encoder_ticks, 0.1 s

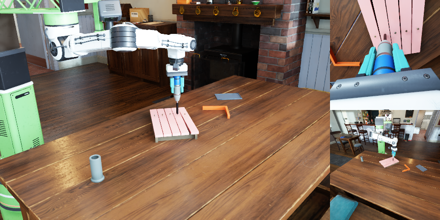R joints 18 101 -102 91 -80 78 130, 766 238 169, 0 0 -100, -85 -52 0, 35. Torso joints 353. Base. Camera 1329 -1084 625, -40 84 -36, 91 42 -3
2248,3195,884,3089,1142,2932,3531,35,353,0,0,2048

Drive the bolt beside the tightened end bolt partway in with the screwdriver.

2251,3190,882,3092,1139,2925,3530,0,353,0,0,2048
